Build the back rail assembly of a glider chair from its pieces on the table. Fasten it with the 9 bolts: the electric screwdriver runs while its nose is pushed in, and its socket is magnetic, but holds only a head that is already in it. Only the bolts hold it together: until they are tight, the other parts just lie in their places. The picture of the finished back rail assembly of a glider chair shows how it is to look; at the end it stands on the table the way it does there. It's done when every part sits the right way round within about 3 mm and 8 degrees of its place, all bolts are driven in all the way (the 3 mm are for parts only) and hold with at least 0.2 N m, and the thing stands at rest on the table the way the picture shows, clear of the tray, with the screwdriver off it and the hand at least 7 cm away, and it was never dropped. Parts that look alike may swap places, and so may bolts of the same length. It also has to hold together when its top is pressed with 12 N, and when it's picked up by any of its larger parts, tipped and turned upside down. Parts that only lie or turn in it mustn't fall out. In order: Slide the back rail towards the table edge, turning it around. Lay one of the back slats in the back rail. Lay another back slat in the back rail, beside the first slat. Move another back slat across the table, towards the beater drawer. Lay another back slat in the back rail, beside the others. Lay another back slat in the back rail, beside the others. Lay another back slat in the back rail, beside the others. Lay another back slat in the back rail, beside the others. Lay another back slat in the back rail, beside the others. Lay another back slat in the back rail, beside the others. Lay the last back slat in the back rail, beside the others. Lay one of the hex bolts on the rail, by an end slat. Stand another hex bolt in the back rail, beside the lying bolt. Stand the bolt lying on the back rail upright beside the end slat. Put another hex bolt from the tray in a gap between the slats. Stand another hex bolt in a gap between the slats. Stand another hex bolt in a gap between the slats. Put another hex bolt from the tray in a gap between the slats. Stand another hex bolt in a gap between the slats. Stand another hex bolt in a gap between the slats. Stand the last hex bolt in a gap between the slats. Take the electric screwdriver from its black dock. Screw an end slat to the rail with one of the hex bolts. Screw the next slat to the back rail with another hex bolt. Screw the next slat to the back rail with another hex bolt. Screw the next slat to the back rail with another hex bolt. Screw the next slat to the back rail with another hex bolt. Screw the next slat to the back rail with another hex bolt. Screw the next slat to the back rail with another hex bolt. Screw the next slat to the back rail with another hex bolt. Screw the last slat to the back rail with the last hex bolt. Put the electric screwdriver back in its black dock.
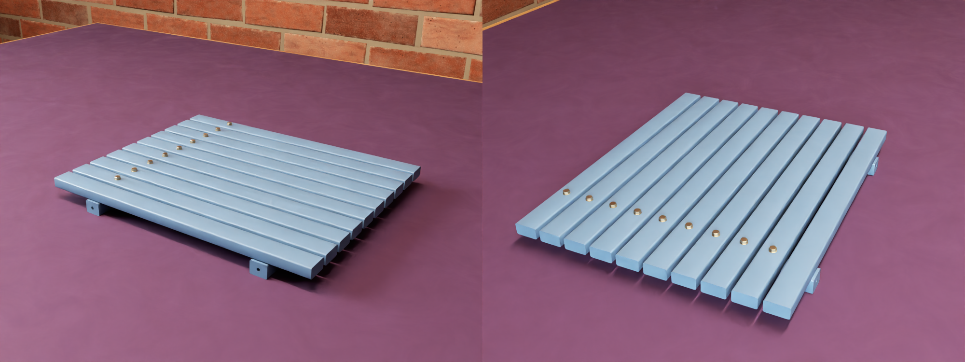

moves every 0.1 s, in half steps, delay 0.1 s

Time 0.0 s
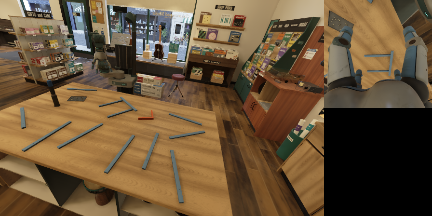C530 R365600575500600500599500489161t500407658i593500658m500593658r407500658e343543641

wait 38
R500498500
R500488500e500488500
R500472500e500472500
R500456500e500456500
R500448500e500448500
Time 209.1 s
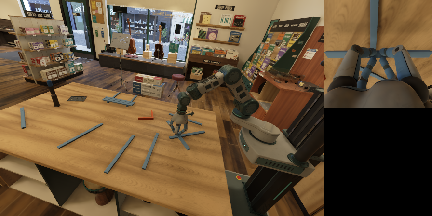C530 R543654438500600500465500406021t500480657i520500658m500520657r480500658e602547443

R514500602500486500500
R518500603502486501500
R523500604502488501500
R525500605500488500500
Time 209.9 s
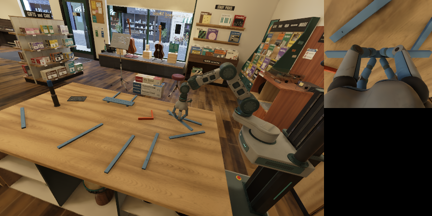C530 R552654483500600500484500401021t500480657i520500658m500520657r480500658e610550466

R534500601502488499500
R536498598500488500500
R538498598500488500500
R542498597500488500500
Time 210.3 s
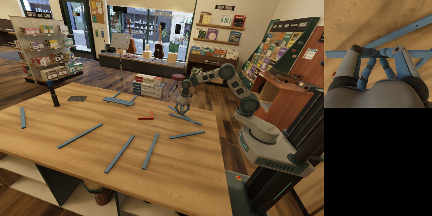C530 R559654504500600500494500400021t500480657i520500658m500520657r480500658e615553477

R539498595501488502500
R539500593502488501500
R536506590502488499500
R529518573500490500500
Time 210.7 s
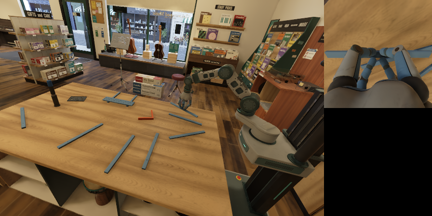C530 R567654522500600500502500400021t500480657i520500658m500520657r480500658e618555485

R524528552500494500500
R513536528
R503540510
R498538501
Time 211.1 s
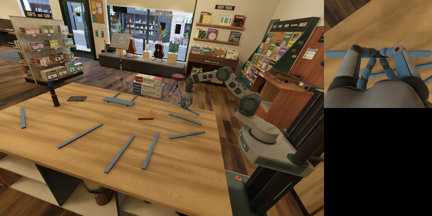C530 R572661534500600500507500400021t500480657i520500658m500520657r480500658e619562492

R499530498
R501518498
R500510500
R500504500
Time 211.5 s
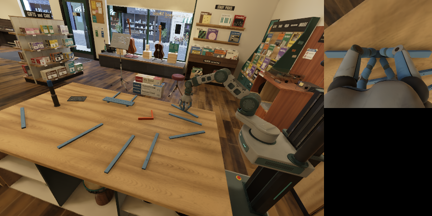C530 R572667534500600500507500400021t500480657i520500658m500520657r480500658e618565493

R500502500500498500500t500520489i469500480m500470481
Rt500513492i478500487m500479487r521500487
Rt500499498i497500496m500498496r503500496
Rt500489501i511500500m500511500r489500500
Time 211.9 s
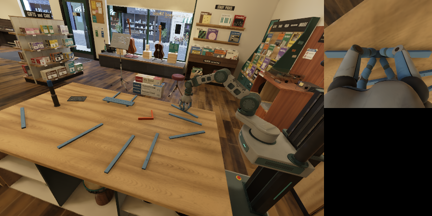C530 R572667534500600500508500400021t500480657i520500658m500520657r480500658e618565493

Rt500487501i513500500m500514500r487500500
Rt500489502i514500502m500513502r486500502
Rt500496500i506500501m500506501r494500501
hold
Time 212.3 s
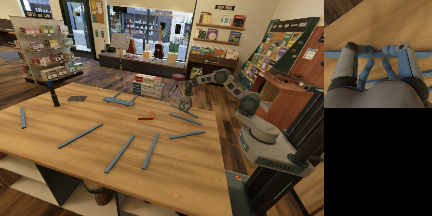C530 R572667534500600500508500400046t500467658i533500658m500532657r468500657e618565493

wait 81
R500498500
R500490500
R500480500
R502464499m500499500
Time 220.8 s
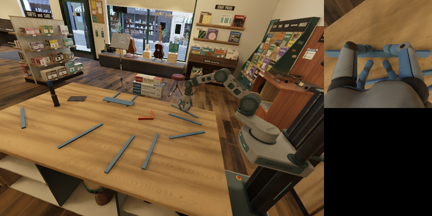C530 R572665534500600500508500400047t500467657i533500658m500533657r467500658e618564492

R504452499
R506448490
R510452477500498500500
R521462455500496500500
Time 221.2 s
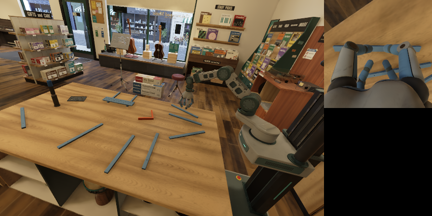C530 R573655532500600501509501400046t500467657i533500658m500532657r467500658e622556489

R529472437500494500500
R536480423500494500500e539452461
R538486416498494499500
R541488413498492499500
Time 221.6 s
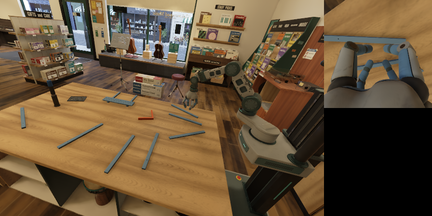C530 R579650518499600501512501401046t500467657i533500658m500532657r467500658e628548483

R539488411498492499500
R538490409498492499500
R541490411499494498500
R541490411499494498500
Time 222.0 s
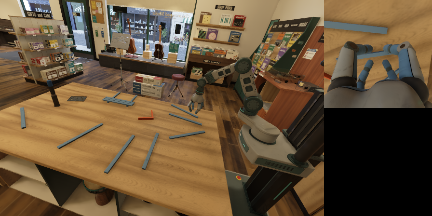C530 R588648499500600501518501402046t500467657i533500658m500532657r467500658e636539473

R538488409498492499500
R537488412498492499500
R535488412498492501500
R535490419498492501500
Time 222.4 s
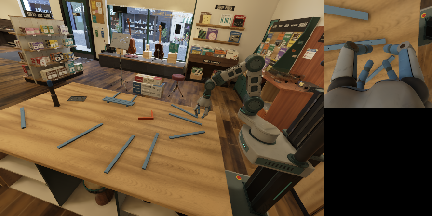C530 R596646480500600501523501403046t500467657i533500658m500532657r467500658e646533463

R533490427498494499500
R525492446499496498500
R518494464499496498500
R510498481
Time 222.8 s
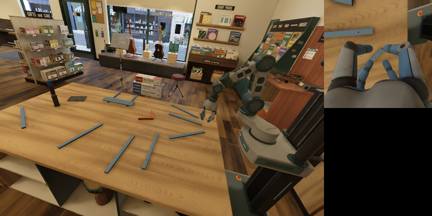C530 R603644467499600501527501404046t500467657i533500658m500532657r467500658e654529457

hold
hold
hold
hold
hold
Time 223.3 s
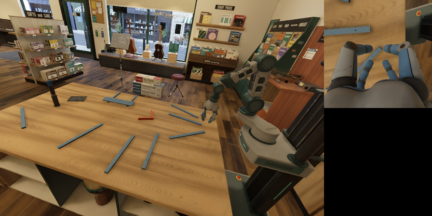C530 R603644465500600500528500404046t500467657i533500658m500532657r467500658e655529457

B497500500
B486500500
B473500501
B469500502
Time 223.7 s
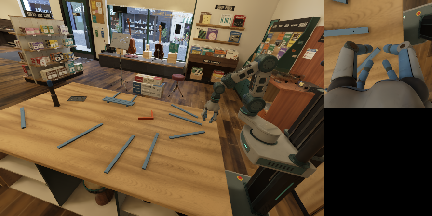C530 R609644464500600500527500404046t500467657i533500658m500532657r467500658e661529455

R499498498 B477500502
B490500503
R493502498 B498500505
R497502495500498500500 B499500510
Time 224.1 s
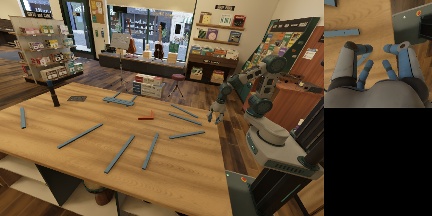C530 R614644461500600500528500404046t500467657i533500658m500532657r467500658e667529453

R496500491500496500500 B497500517
R492498483500494500500 B496500524
R489500480500494500500 B495500531
R490500480500494500500 B494500538
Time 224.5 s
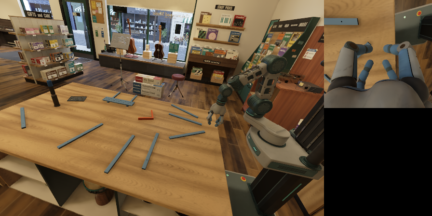C530 R611644451500600500538500408046t500467657i533500658m500532657r467500658e664529449

R492500479500494500500 B492500544
R493500479500494500500 B491499549
R494500481500496500500 B491499555
R495500482500496500500 B490499559
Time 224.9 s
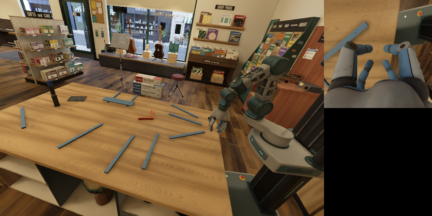C530 R608644432500600500555500417046t500467657i533500658m500532657r467500658e660529440

R496500482500494500500 B489499564
R498498484 B489499568
R499500484500496500500 B488499572
R500500486500496500500 B487499575
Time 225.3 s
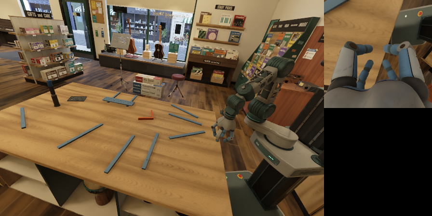C530 R611644407500600501573500432046t500467657i533500658m500532657r467500658e659529428

R500500488500496500500 B487499578
R500500490e497504503 B487499580
R500500492500498500500 B486499582
R504498495 B486499583
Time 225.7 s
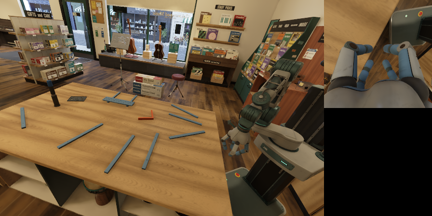C530 R620644381500600501589501454046t500467657i533500658m500532657r467500658e661530416

R502500495498498499500 B486499584
B486499584
R500500500 B486499583
B486499582
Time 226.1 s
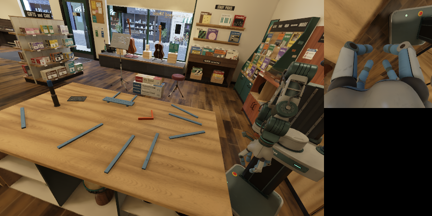C530 R637644359500600500598500479046t500467657i533500658m500532657r467500658e666530403

R499500502 B486499580
R497500506 B487499577
R496500507500502500500 B488499574
R492500506500504500500 B488499571
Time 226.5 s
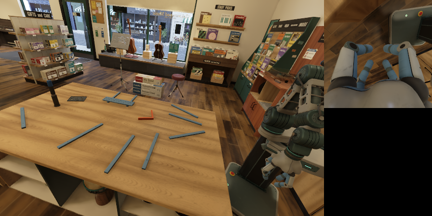C530 R656644344500600500600500502046t500467657i533500658m500532657r467500658e674530394

R493500508 B488499567
R491498508500502500500 B489499563
R489500509500504500500 B490499558
R487500509500504500500 B491499553
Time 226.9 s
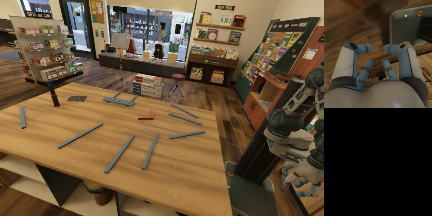C530 R670643337500600500598500518046t500467657i533500658m500532657r467500658e681530390

R486500511500504500500 B492499547
R483500512500506500500 B493499541
R483500511500506500500 B494499535
R482500510500506500500 B495499529
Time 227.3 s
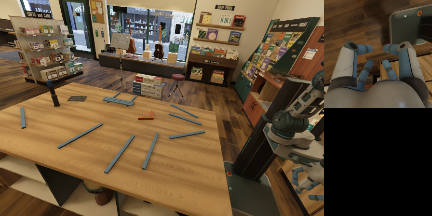C530 R681644335500600500596500529046t500467657i533500658m500532657r467500658e687530387

R482500510500506500500 B496499522
R480500510500506500500 B498499516
R480500510501506502500 B499499509
R482500509501506502500
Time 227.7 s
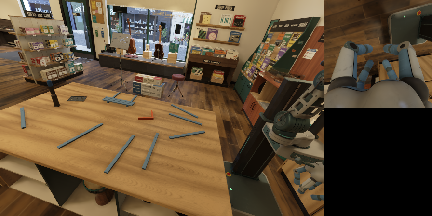C530 R682644335500600500596500529046t500467657i533500658m500532657r467500658e689530388

R484500510500504500500 B505499500
R488500507500504500500 B512499500
R492502500 B519499502
R499500498500500500500 B526500504
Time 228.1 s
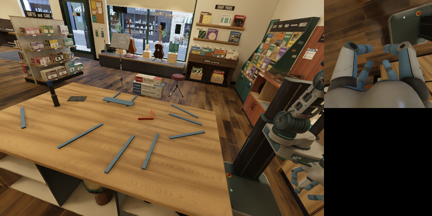C530 R678644334500600500597500526046t500467657i533500658m500532657r467500658e687530387

B533500505
R503500497 B540500504
B546500503
B551500504
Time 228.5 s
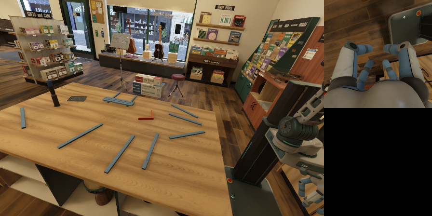C530 R674643316500600500596500526046t500467657i533500658m500532657r467500658e682530368

B555500504
B560500504
B564501504
B566501504
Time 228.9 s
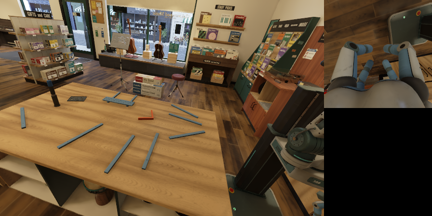C530 R668643294500600500596500527046t500467657i533500658m500532657r467500658e677530350

B568501502
R498500501 B570501501
B571501501
R498500501 B570501500
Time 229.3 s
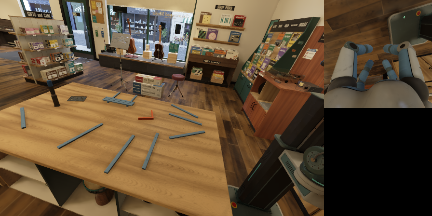C530 R661644264500600500596500527046t500467657i533500658m500532657r467500658e670530320

R499500502 B569500499
R499500502 B567500499
B565500500
B561500501
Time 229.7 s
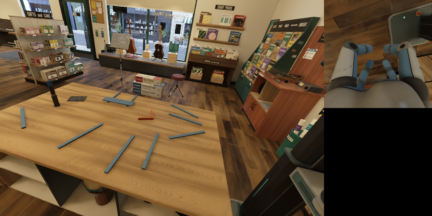C530 R653644234500600500596500527046t500467657i533500658m500532657r467500658e662530290

B557500500
B553500500
B548500500
B542500500
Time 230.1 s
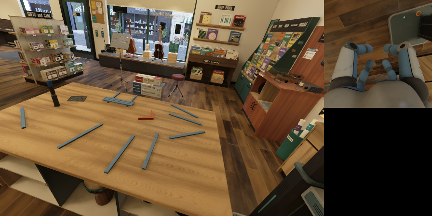C530 R646644208500600500596500528046t500467657i533500658m500532657r467500658e654530260

B535500500
B528500500
B522500500
B515500500
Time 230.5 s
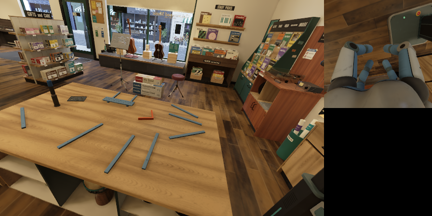C530 R643644195500600500596500528046t500467657i533500658m500532657r467500658e651530247

B507500500
B503500498
R497498505500502500500 B504500493
R489500505500504500500 B509500485
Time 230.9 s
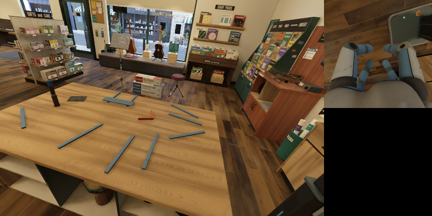C530 R642643193500600500596500527046t500467657i533500658m500532657r467500658e650530245

R484502509500506500500 B514500478
R482502511500506500500 B518500473
R485500511500506500500 B522500467
R485500511500506500500 B527499460
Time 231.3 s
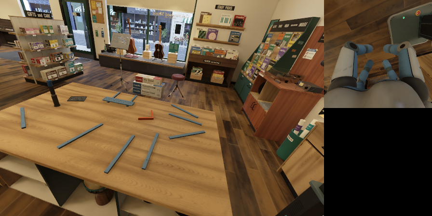C530 R631644193500600500599500517046t500467657i533500658m500532657r467500658e646529244

R483500512500506500500 B531499454
R484500513500506500500 B534499451
R488500512 B538498446
R490500511500504500500 B542498439
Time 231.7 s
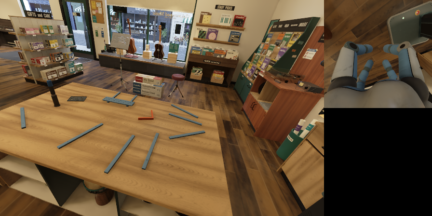C530 R609643193500600500600500495046t500467657i533500658m500532657r467500658e633529239

R488500511500506500500 B545498436
R493500511 B547497432
R493500512500504500500 B550497427
R491500512500504500500 B552496425
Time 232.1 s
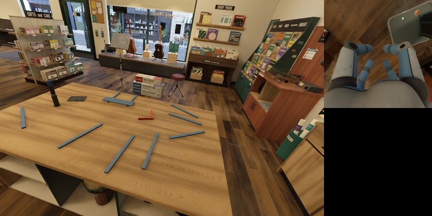C530 R587644196500600500597500474046t500467657i533500658m500532657r467500658e623529236

R494500508 B554496423
R497500508500502500500 B555496421
R497500506500502500500 B556496421
R499500504500502500500 B557496419
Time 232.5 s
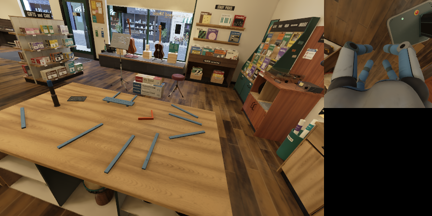C530 R556644206500600500585500447046t500467657i533500658m500532657r467500658e601529234

R499500504500502500500 B558495418
R500500504 B558495417
B557495419
R500500500 B556496421
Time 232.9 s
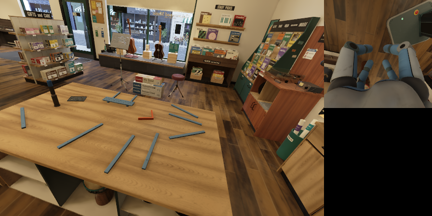C530 R534644219500600500570500429046t500467657i533500658m500532657r467500658e587529235

R499500497 B555496422
R499500496500498500500 B553496423
B552496426
R499500496500498500500 B550496430
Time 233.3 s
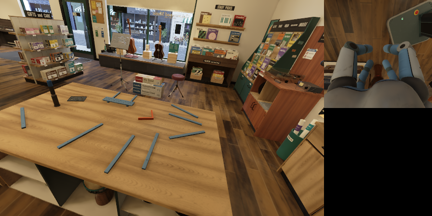C530 R513644239500600500549500413046t500467657i533500658m500532657r467500658e565529242

R497500492500498500500 B547496433
R497500490500496500500 B544497438
R496500490500496500500 B541497443
R494500488500496500500 B538497447
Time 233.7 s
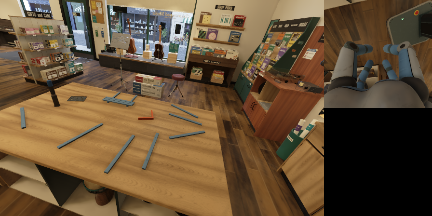C530 R501644254500600500535500406046t500467657i533500658m500532657r467500658e555529248

R495500490500496500500 B535497452
R492500487500496500500 B531498459
R491500485500496500500 B526498464
R491498484500494500500 B522498470
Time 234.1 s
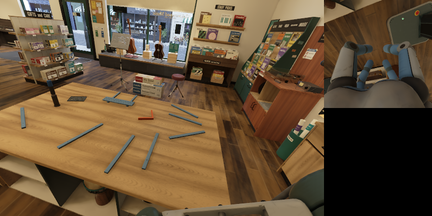C530 R491644268500600500522500402046t500467657i533500658m500532657r467500658e542529257

R492498485500494500500 B518499476
R488500485500494500500 B513499483
R489500482500494500500 B509499488
R491500484501494502500 B504499493
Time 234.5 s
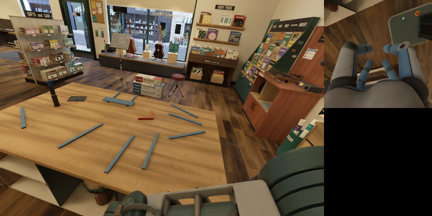C530 R486644272500600500521500402046t500467657i533500658m500532657r467500658e537529259

R492500486
R492498488500496500500
R493500492
hold
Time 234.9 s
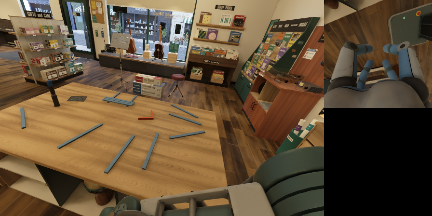C530 R484643270500600501523501403046t500467657i533500658m500532657r467500658e536529259

hold
hold
R499500498
hold
